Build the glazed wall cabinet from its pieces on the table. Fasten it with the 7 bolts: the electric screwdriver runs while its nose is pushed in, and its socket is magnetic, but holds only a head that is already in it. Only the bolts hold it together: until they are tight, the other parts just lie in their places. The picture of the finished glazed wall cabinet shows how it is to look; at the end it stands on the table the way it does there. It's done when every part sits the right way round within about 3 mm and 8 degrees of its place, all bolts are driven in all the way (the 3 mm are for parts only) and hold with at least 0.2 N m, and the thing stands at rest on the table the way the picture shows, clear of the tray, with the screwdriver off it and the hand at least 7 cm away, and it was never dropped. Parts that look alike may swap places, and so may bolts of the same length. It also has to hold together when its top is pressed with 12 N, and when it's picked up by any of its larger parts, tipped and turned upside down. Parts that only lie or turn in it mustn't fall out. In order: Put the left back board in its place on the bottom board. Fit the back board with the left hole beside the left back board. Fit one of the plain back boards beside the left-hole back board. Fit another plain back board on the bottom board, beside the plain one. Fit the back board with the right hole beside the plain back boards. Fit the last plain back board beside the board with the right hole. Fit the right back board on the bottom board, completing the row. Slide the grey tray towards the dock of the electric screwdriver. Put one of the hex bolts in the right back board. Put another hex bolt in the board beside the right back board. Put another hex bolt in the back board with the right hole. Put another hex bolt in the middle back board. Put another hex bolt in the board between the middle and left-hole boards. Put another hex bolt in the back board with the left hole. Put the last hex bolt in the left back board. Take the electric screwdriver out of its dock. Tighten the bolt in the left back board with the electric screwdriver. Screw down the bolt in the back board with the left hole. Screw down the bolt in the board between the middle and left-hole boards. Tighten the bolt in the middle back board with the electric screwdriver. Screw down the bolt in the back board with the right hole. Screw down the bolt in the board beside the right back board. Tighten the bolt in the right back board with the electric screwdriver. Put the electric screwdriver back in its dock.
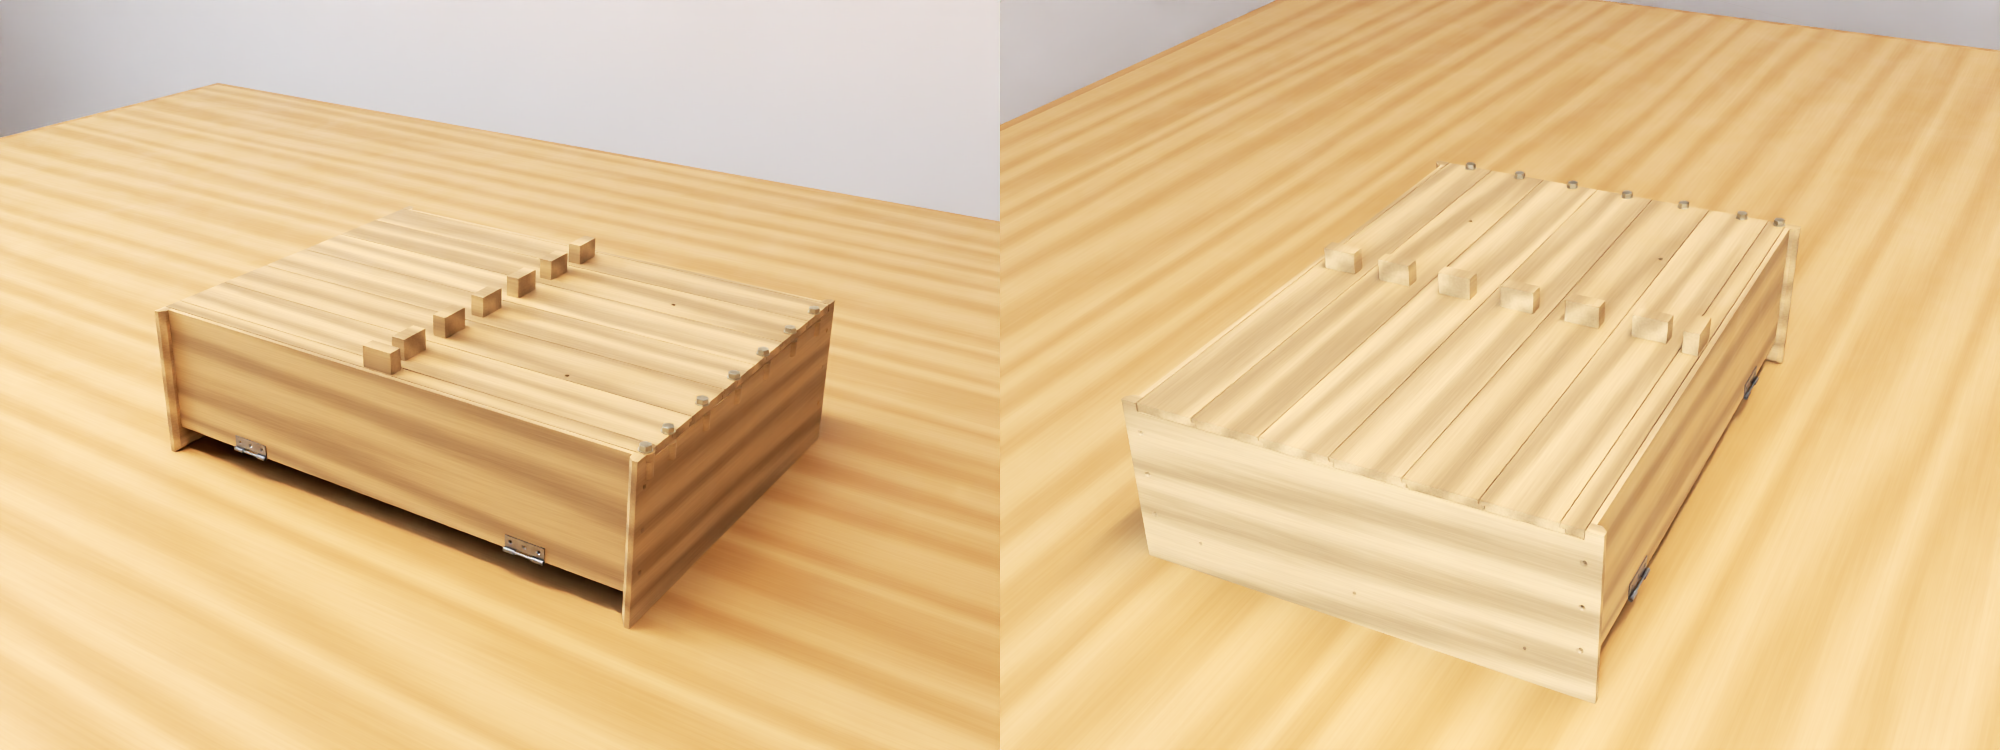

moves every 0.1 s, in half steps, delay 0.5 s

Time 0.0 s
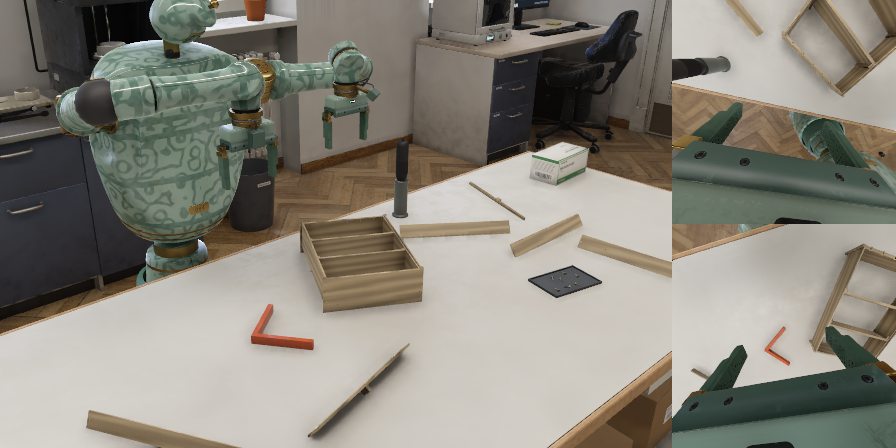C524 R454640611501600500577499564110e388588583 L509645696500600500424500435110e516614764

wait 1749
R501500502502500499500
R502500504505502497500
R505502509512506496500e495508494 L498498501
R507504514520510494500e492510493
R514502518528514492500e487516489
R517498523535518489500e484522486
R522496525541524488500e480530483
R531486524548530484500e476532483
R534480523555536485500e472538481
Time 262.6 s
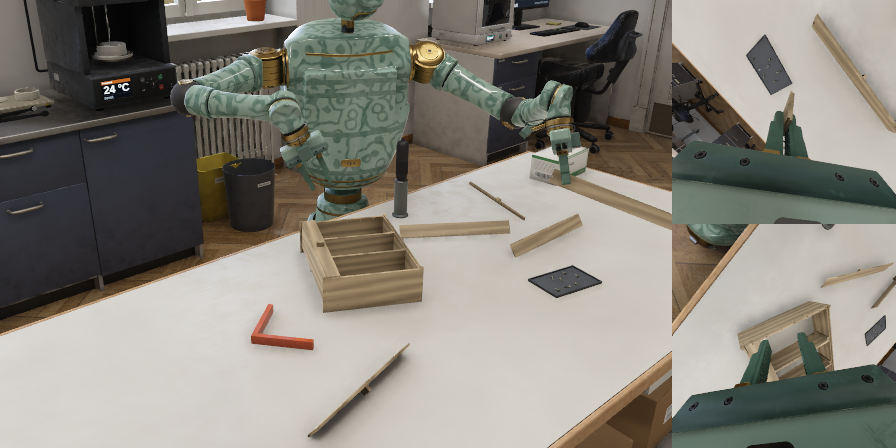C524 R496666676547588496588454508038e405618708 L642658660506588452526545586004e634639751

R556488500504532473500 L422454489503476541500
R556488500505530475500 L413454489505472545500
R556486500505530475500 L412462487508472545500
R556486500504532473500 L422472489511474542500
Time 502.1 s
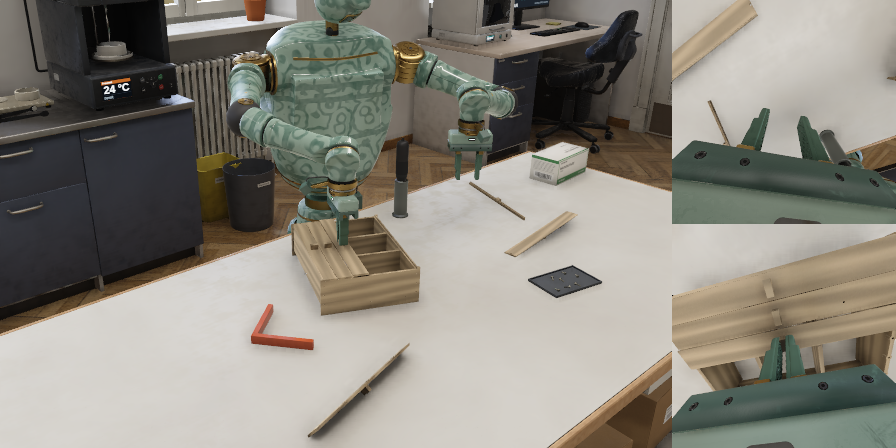C524 R505687631501600501475499597007e446621671 L591671698500600499400500501040e625635759

hold
hold
hold
hold
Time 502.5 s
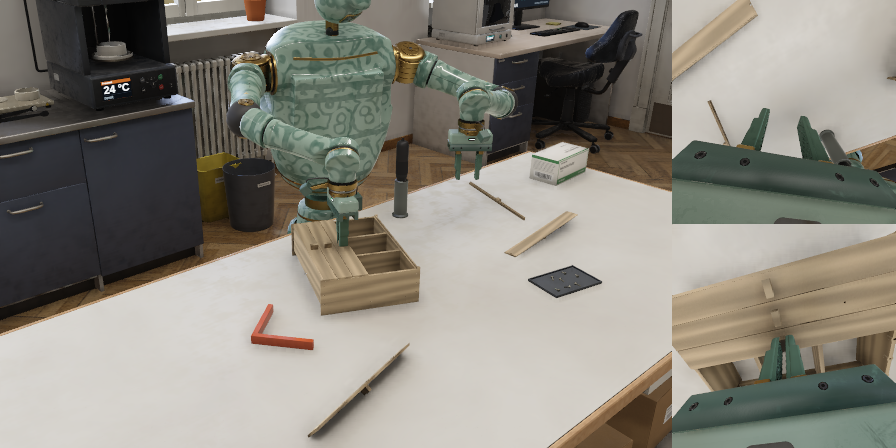C524 R505688631501600501475499597007e446621671 L591671698500600499400500501040e625635759

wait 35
R498502501
hold
hold
hold
hold
hold
hold
hold
hold
hold
hold
hold
hold
R498500501499500503515
hold
R498500501500500500500
hold
hold
hold
hold
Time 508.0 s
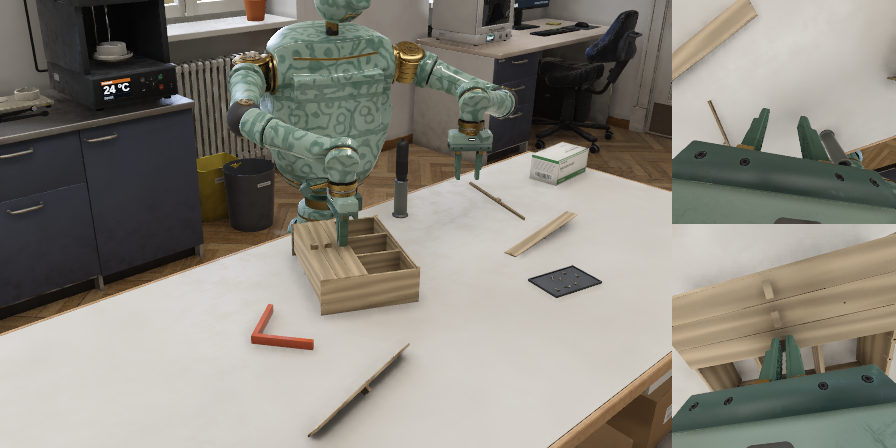C524 R505688631500600501475499597011e446621671 L591671698500600499400500501040e625635759

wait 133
R500494500 L507500501500502500504
R501484502 L521500501500508500500
R499472503 L538502500500514500500e501512515
R497460504 L559506501500522500500
R489456510500496500500 L575508501500528500504
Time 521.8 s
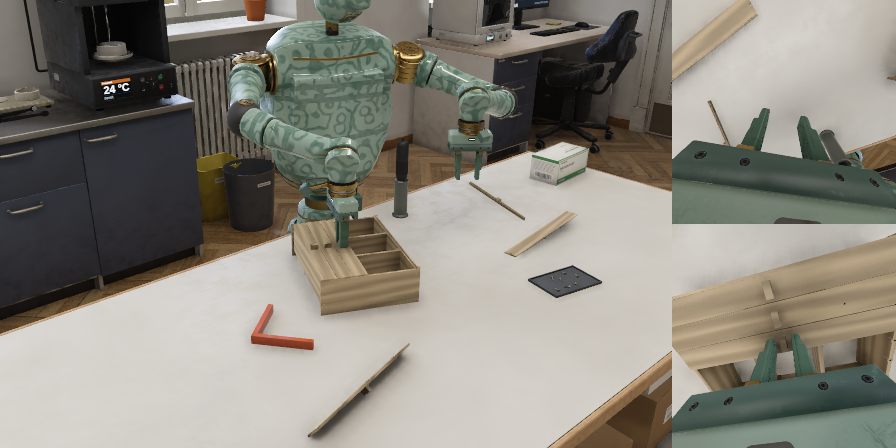C524 R505688631500600501475499597022e446621671 L591671698500600499400500501040e625635759

R472460524500492500500 L585508503500530500500
R456470537500490500500 L590506503499532498503
R443480546500488500500e424480506 L590508503499534498500e498518517
R438488550502486499500 L590510505499534498504
